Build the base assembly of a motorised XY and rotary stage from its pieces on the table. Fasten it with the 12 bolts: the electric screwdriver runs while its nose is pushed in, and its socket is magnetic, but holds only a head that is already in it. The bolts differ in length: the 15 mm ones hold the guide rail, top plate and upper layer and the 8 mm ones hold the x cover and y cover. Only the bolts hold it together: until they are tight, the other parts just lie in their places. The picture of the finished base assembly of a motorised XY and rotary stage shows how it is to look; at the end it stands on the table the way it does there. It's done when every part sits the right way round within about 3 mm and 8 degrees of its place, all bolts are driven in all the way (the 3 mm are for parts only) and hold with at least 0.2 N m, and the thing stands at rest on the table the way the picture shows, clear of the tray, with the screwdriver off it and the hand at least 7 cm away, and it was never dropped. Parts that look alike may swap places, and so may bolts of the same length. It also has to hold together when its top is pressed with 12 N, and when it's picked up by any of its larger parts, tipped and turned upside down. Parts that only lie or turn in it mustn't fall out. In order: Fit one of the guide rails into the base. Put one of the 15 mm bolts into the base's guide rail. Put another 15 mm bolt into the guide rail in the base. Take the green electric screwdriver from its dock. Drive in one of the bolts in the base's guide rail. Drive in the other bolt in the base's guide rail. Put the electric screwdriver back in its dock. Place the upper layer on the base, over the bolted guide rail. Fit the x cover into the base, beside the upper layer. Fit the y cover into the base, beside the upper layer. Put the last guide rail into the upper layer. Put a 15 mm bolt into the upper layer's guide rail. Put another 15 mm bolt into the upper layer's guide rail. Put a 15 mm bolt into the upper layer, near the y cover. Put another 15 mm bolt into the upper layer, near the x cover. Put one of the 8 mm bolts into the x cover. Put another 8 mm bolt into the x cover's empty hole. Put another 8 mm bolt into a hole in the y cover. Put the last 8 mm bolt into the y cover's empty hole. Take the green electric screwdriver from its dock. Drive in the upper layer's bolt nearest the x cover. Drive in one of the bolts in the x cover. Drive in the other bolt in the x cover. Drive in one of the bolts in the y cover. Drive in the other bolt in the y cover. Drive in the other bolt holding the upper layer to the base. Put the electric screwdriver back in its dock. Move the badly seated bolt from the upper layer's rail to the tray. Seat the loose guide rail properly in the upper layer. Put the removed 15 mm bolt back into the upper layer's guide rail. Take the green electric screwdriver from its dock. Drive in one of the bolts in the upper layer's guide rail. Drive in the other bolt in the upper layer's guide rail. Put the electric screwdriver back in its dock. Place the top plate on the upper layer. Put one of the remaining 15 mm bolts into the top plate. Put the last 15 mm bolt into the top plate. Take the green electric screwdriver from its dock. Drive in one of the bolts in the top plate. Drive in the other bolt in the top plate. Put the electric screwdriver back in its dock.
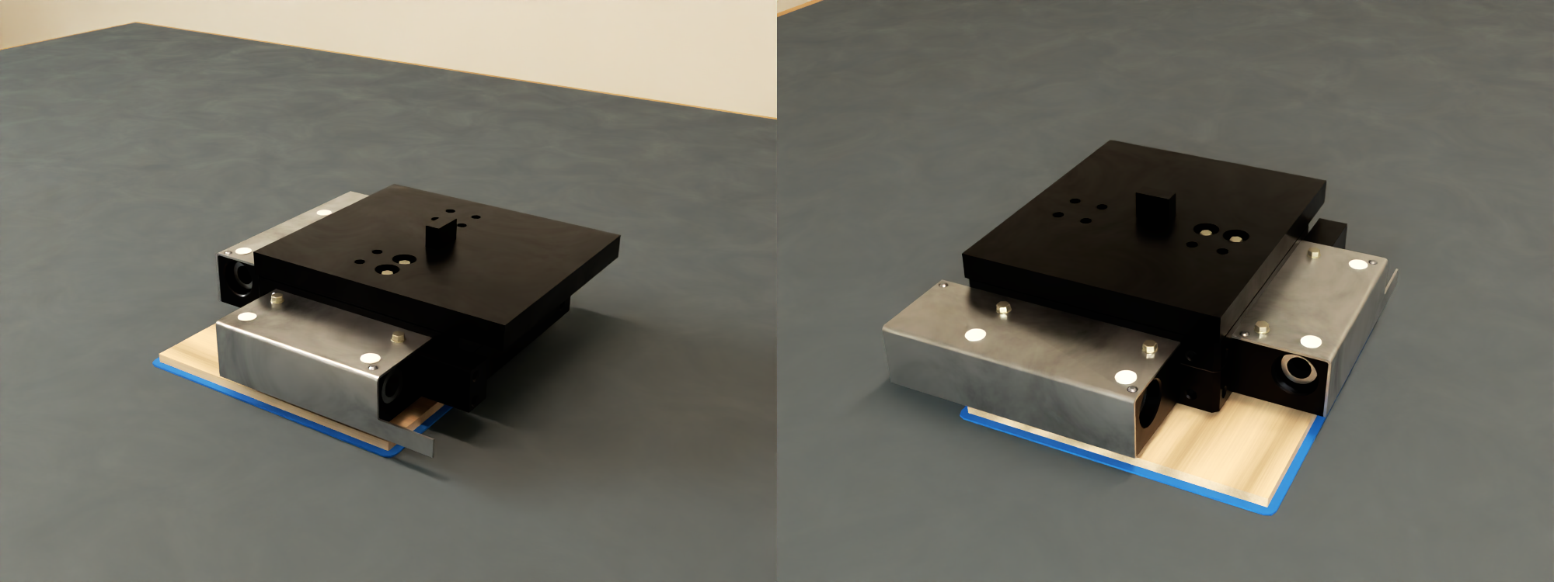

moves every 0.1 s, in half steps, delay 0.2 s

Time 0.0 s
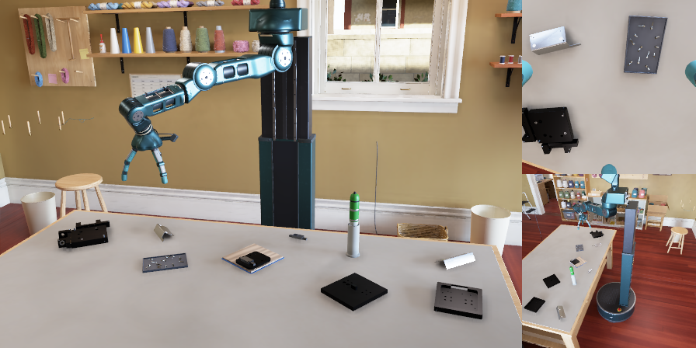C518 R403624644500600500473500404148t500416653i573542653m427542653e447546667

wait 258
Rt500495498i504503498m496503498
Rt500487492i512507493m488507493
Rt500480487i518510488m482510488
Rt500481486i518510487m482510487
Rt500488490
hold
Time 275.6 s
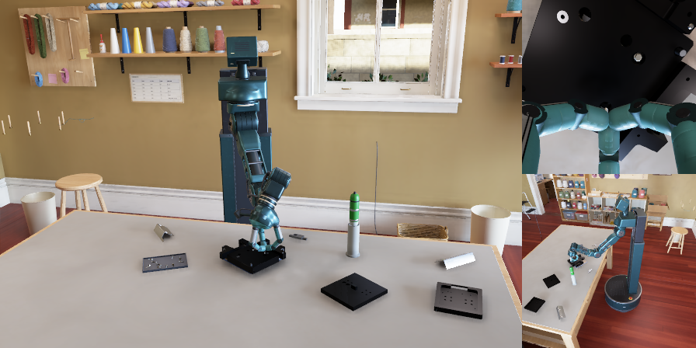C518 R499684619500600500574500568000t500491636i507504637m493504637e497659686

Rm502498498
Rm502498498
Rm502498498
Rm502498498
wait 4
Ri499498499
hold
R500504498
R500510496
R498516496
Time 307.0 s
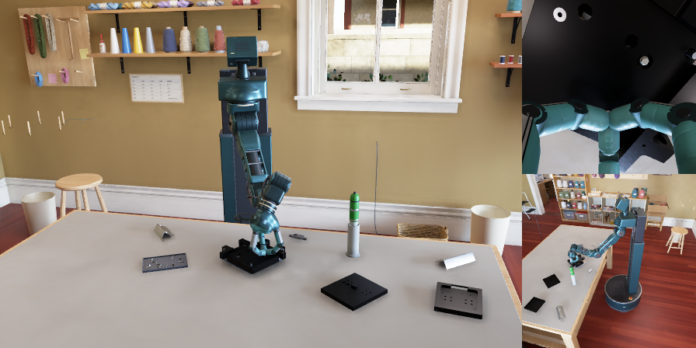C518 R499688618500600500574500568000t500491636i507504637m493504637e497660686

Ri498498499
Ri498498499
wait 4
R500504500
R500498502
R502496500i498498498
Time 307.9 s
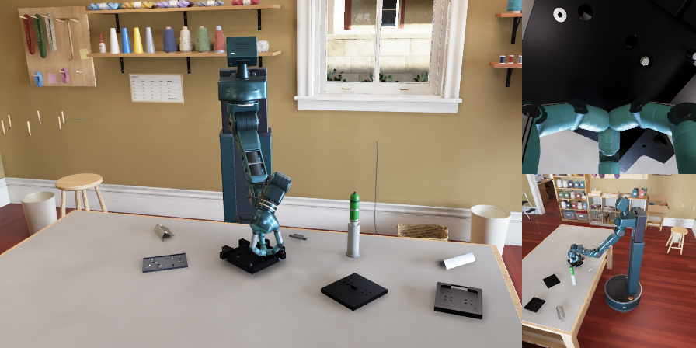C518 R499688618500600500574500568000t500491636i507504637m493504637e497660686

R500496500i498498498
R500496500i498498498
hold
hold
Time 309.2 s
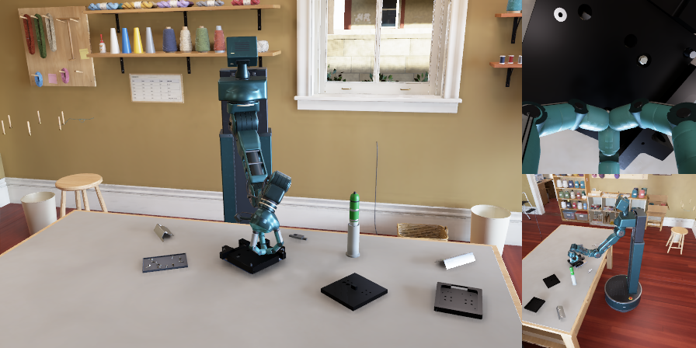C518 R499688618500600500574500568000t500491636i507504637m493504637e497660686

Ri498498499
Ri498498499
Ri498498498
Ri498498498
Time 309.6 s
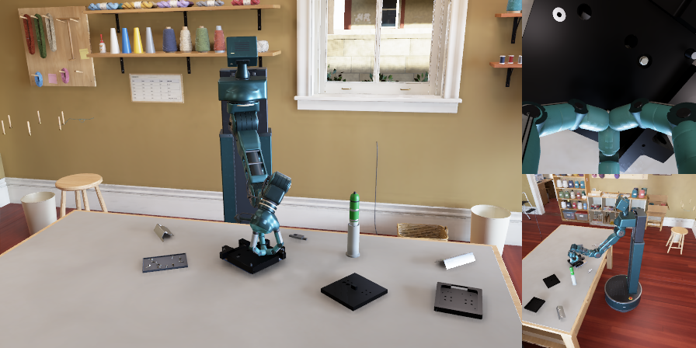C518 R499688618500600500574500568000t500491636i507504637m493504637e497660686

Ri498498498
R500498500i498498499
R500490500i498498499
R500484500
R500482500i498498498m502498499
R500488500i498498498m502498499
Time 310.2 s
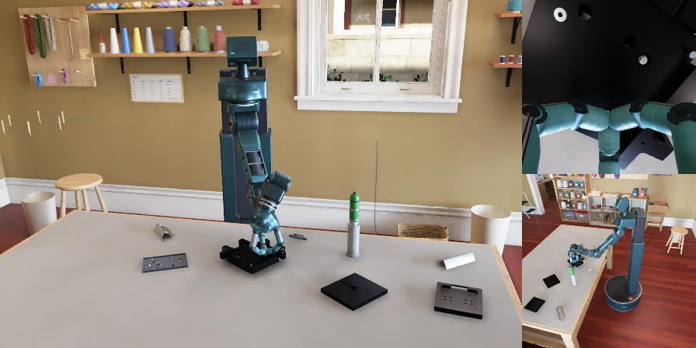C518 R499687618500600500574500568000t500491636i507504637m493504637e497660686

R500494500i498498498m502498499
Ri498498498
Ri498498498
Ri498498498
Ri498498498
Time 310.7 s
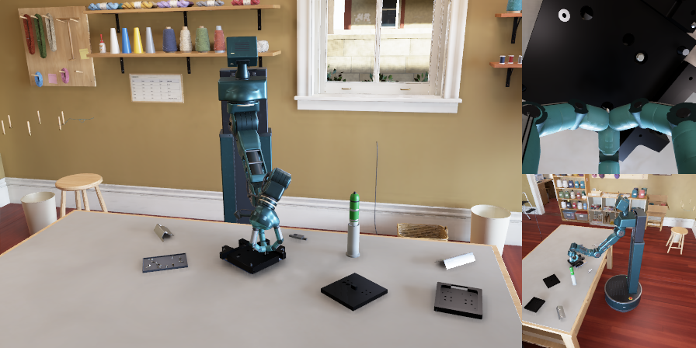C518 R499685618500600500574500568000t500491636i507504637m493504637e497659685

Ri498498498
Ri498498498
Ri498498498
Ri498498498
Ri498498498
Ri498498498
Ri498498498
Ri498498498
R500504500i498498498
R500510500i498498498
R500514500i498498498
R500514498i498498498
R500510498i498498498
Ri498498498
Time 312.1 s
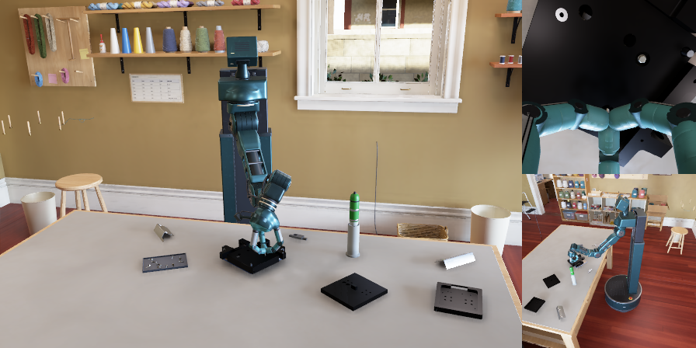C518 R499687618500600500574500568000t500491636i507504637m493504637e497660686

Ri498498498
Ri498498498
Ri498498498
Ri498498498
R500498500i498498498
R500496500i498498498
Ri498498498
Ri498498498
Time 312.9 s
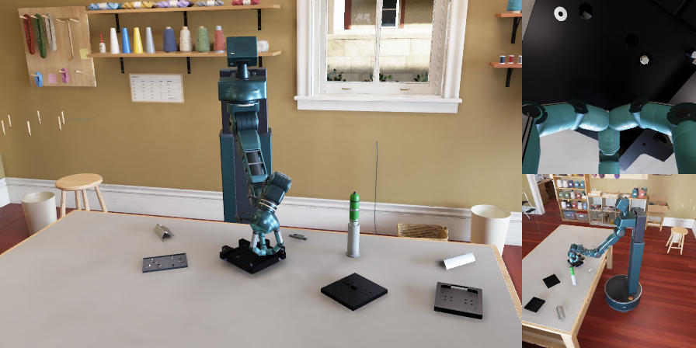C518 R499688618500600500574500568000t500491636i507504637m493504637e497660686

Ri498498498
Ri498498498
Ri498498498
R500502500i498498498
R500506500i498498498
R500508500i498498498
Ri498498498
hold
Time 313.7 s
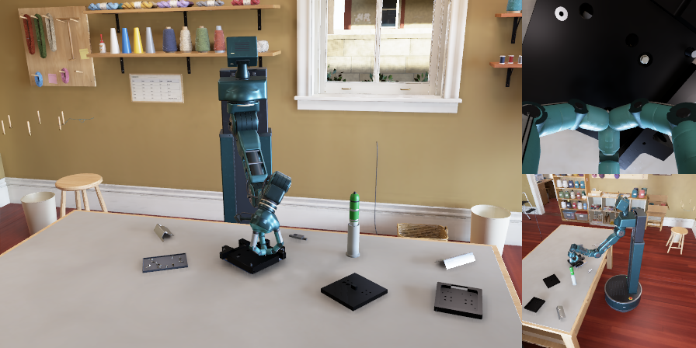C518 R499688618500600500574500568000t500491636i507504637m493504637e497660686

Rm502498499
Rm502498499
Rm502498499
R500506500m502498499
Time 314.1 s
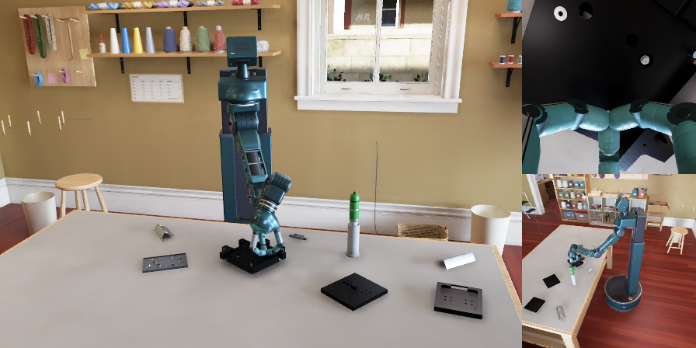C518 R499688618500600500574500568000t500491636i507504637m493504637e497660686

Rm502498499
R500508502m502498499
Rm502498499
Ri498498499m502498499
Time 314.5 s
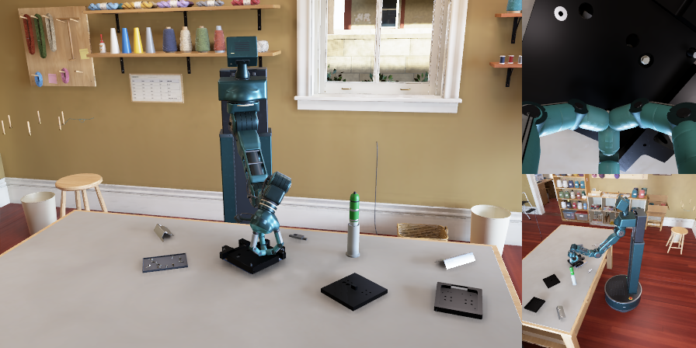C518 R499688618500600500574500568000t500491636i507504637m493504637e497660686

Ri498498499m502498499
Ri498498499m502498499
Ri498498498m502498499
R500510500i498498498m502498499
Ri498498498m502498499
Ri498498499m502498499
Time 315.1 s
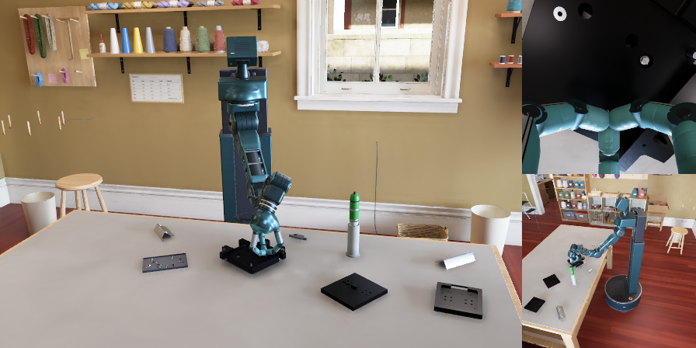C518 R499688618500600500574500568000t500491636i507504637m493504637e497660686

Ri498498499m502498499
Ri498498499m502498499
Rm502498499
Rm502498499
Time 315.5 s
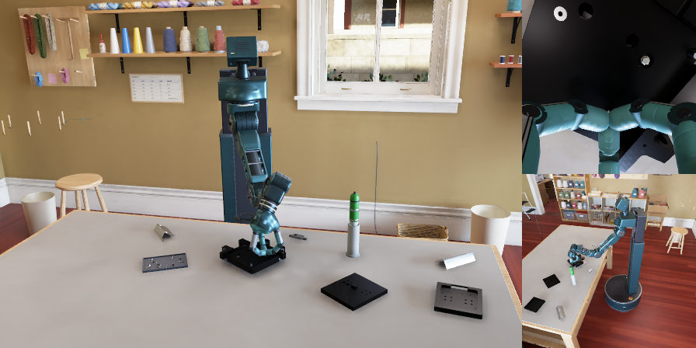C518 R499688618500600500574500568000t500491636i507504637m493504637e497660686

Rm502498499
Rm502498499
R500502500m502498499
R500496500m502498499
R500496500i498498498m502498499
Ri498498498m502498499
R498498500m502498499
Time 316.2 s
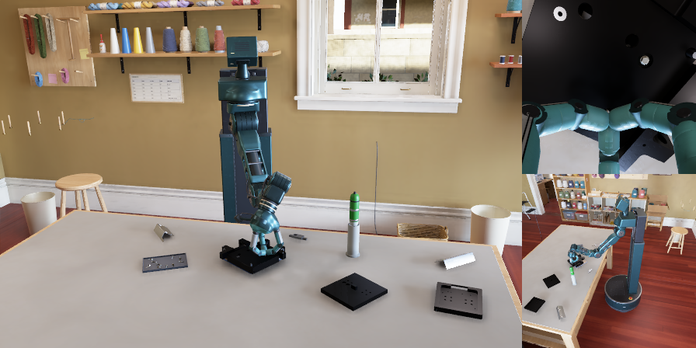C518 R499688618500600500574500568000t500491636i507504637m493504637e497660686

Rm502498499
Rm502498499
Rm502498499
Rm502498499
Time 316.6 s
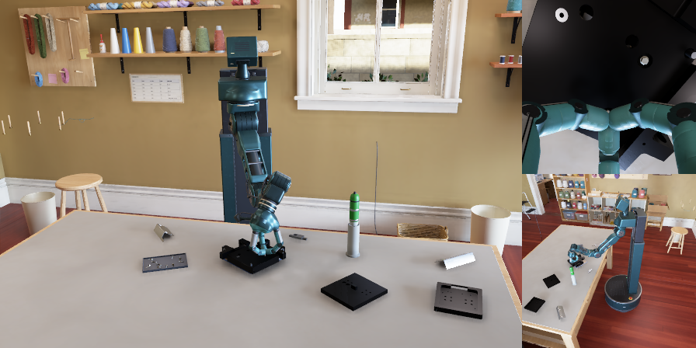C518 R499687618500600500574500568000t500491636i507504637m493504637e497660686

Rm502498499
Rm501498499
hold
hold
R498500500
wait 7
R500504500
R500506500
hold
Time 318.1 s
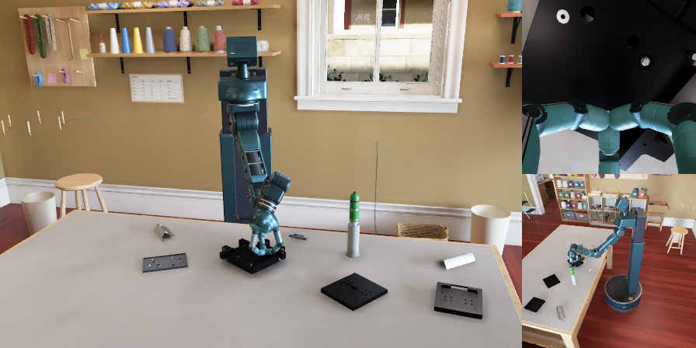C518 R499688618500600500574500568000t500491636i507504637m493504637e497660686

Ri498498499m502498499
Ri498498499m502498499
Ri498498499m502498499
Ri498498498m502498499
Ri498498498m502498499
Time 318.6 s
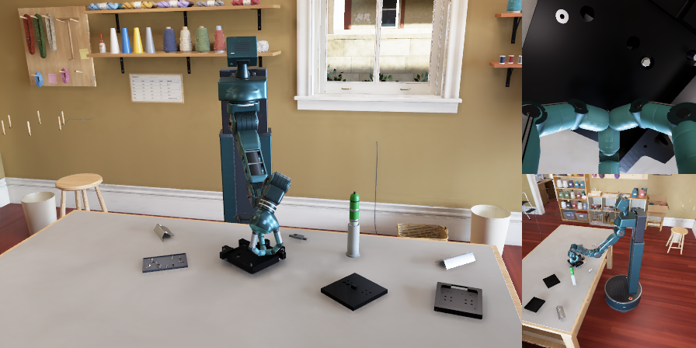C518 R499688618500600500574500568000t500491636i507504637m493504637e497660686

Ri498498498m502498499
R500500500m502498499
R500496500m502498499
R500492500m502498499
R500490500m501498499
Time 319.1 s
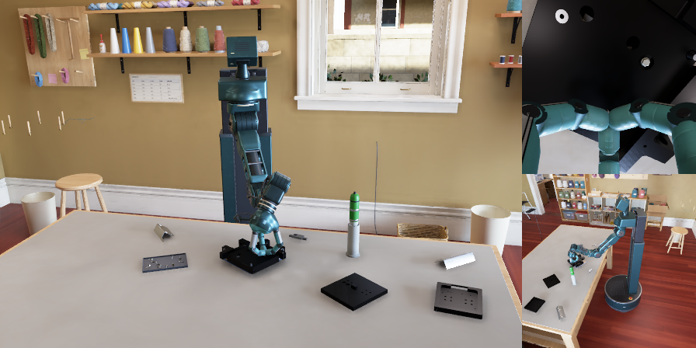C518 R499688618500600500574500568000t500491636i507504637m493504637e497660686

R500488500
R500490500
R500492500
hold
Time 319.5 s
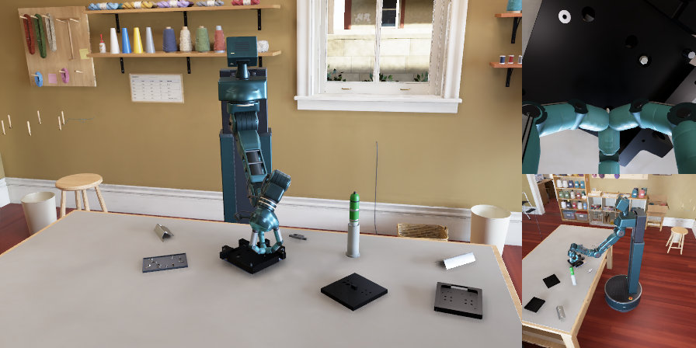C518 R499686618500600500574500568000t500491636i507504637m493504637e497659686

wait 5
Rm502498499
Rm502498499
Rm501498499
R498492500t500503498i496496497m503497497
R498474500i495496496m504497496
R482462501498504500500t500504497i495496496m504496496
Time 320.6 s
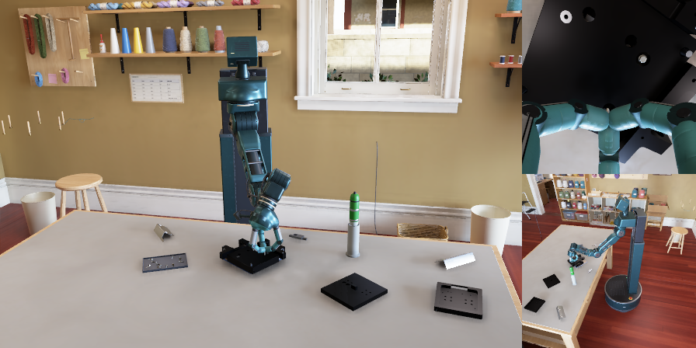C518 R499685618500600500574500568000t500491636i507504637m493504637e497659685

R450466505500510500500i495496496m504496496
R417480509500514500500i496496496m504496496
R399492510500516500500i496496496
R395498511500518500500i496496496
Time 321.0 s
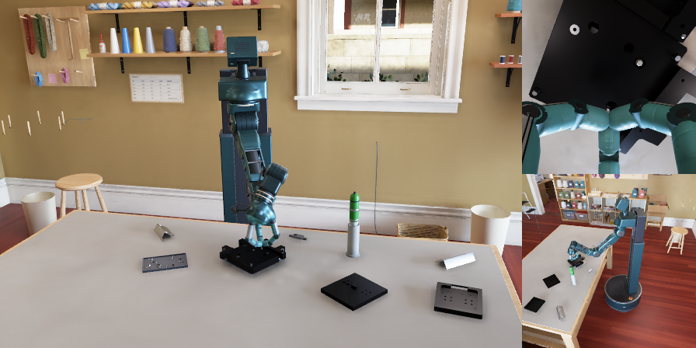C518 R494679618500600500576500566000t500491636i507504637m493504637e495657684

R395498509500518500500i496496497m504496497
R395500509500518500500i496496497m504496497
R395502509500518500500i496496497m504496497
R397506509502518500500i496496496
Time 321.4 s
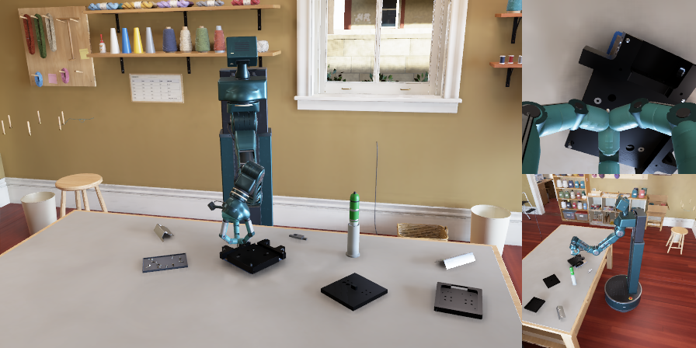C518 R474678620501600500583500556000t500491636i507504637m493504637e485659683

R397508509502518502500i496496496m504496496
R397510507500518502500i496496496m504496496
R397514507500520500500i496496496
R399516508500518500500i496496497m504496497
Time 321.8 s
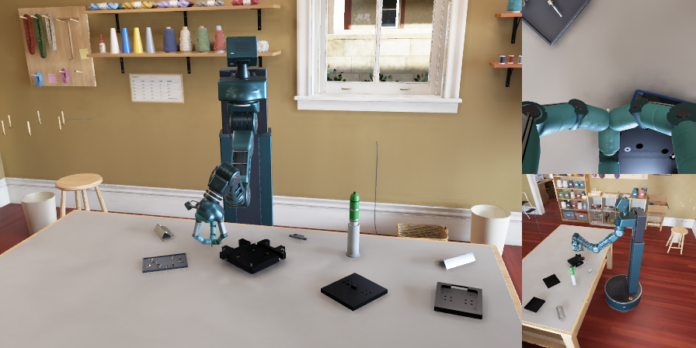C518 R452679622501600500589499545000t500491636i507504637m493504637e473659683

R399518510500518502500i496496497m504496497
R401518510498518502500i496496497m504496497
R407516508498518502500i496496496m504496496
R421520507500514500500i496496496m504496496
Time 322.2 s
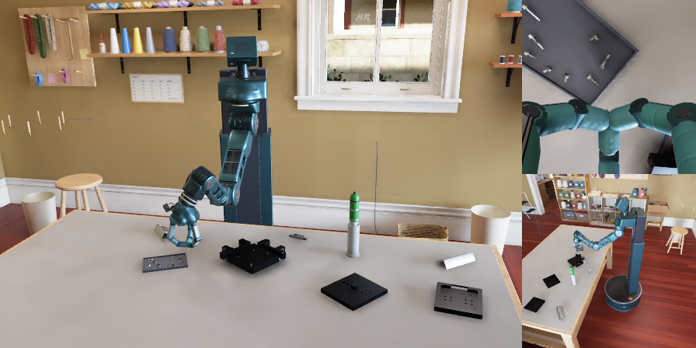C518 R431682624501600500595499533000t500491636i507504637m493504637e463657684

R446526505500510500500i496496497m504496497
R470532502i496496497m504496497
R488536501i496496497m504496497
R496530500i496496496m504496496
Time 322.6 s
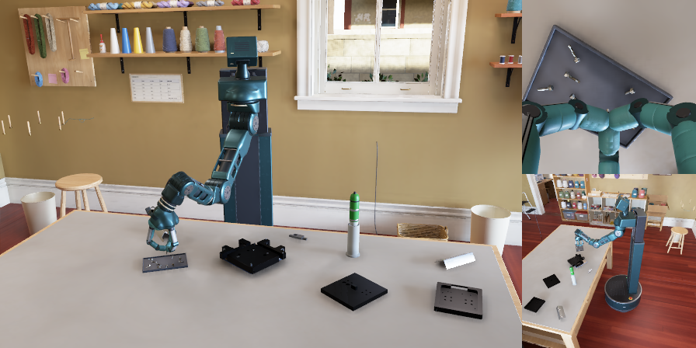C518 R415687625501600500597499523000t500491636i507504637m493504637e455655685

Ri496496496m504496496
Ri496496497m504496497
Ri496496497m504496497
R502500500i496496496m504496497
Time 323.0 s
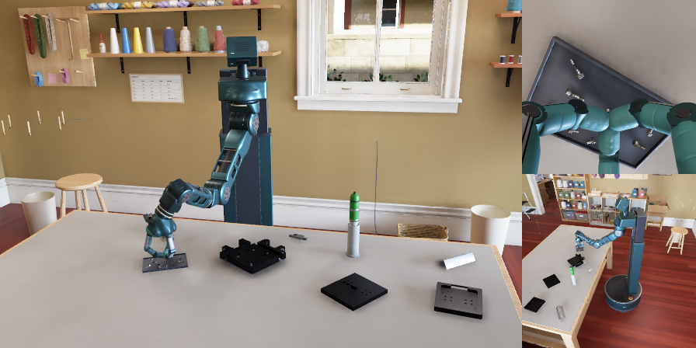C518 R413692625501600500597499522000t500491636i507504637m493504637e454656686

Ri496496497m504496497
Ri496496497m504496497
Ri496496497m504496497
Ri496496496m504496496
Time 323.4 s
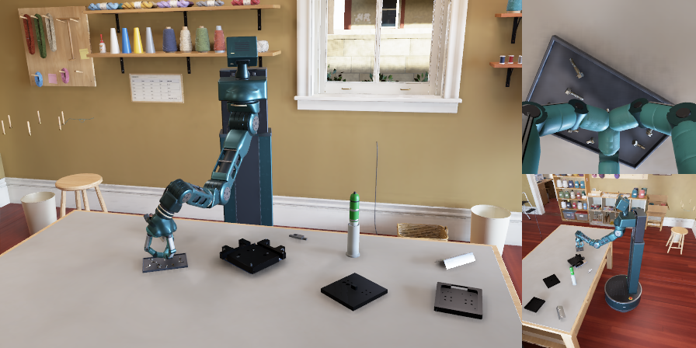C518 R413692625500600500597500522000t500491636i507504637m493504637e455657686

Ri496496496m504496496
Ri496496496m504496497
Ri496496496m504496497
Ri496496496m504496497
Ri496496496m504496497
Ri496496496m504496497
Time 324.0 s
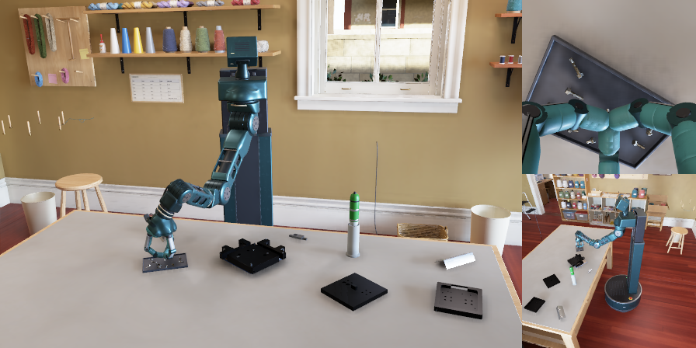C518 R413692625501600500597500522000t500491636i507504637m493504637e455657686

R500502502i496496496m504496497
R500504502i496496496m504496497
Ri496496496m504496497
R500502500i496496496m504496497
Ri496496497m504496497
Ri496496497m504496497
Ri496496497m504496497
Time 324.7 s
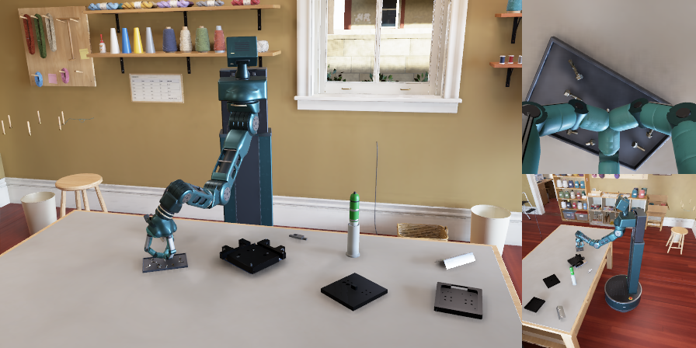C518 R413693625500600500597500522000t500491636i507504637m493504637e455657687

Ri496496496m504496497
Rt500503497i497497497m503497497
Rt500501499i498499499m501499499
Rt500499500i501500500m499500500
hold
Rt500498500i502501500m498501500
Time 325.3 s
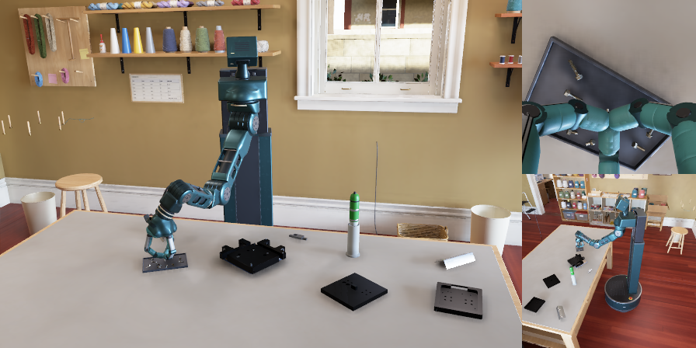C518 R413693625500600500597500522000t500491636i507504637m493504637e455657687

Rt500497500i503501500m498501500
Rt500495500i505503500m495503500
Rt500494501i505503500
Rt500497501
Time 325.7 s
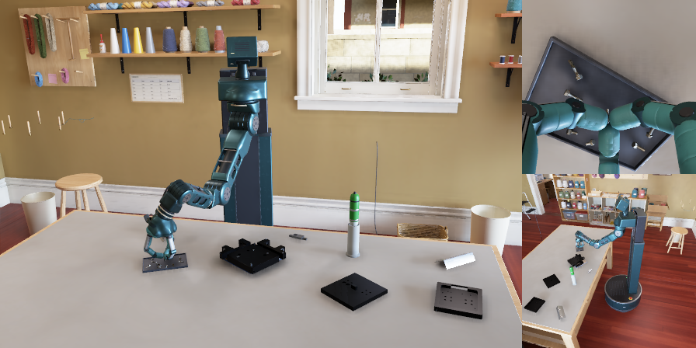C518 R413693625501600500597500522005t500489636i509505637m491505637e455657687

hold
Rm499501500
R500498500t500499500
R500496500i501500499
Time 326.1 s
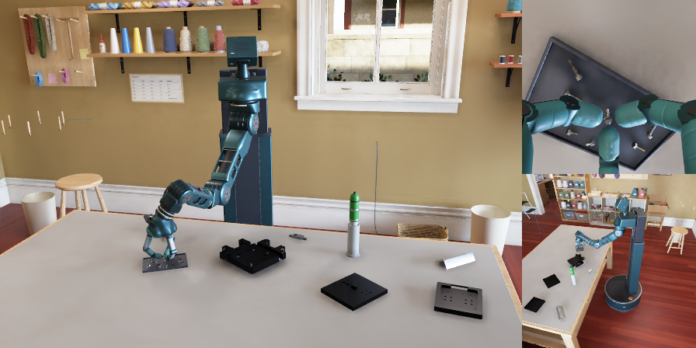C518 R413693625501600500597500522014t500485637i513508637m487507637e455657687

R500494500t500494499i505503499m495503499
R500494500t500493500i507504500m493504500
Rt500494500
R500498500i503502500m497502500
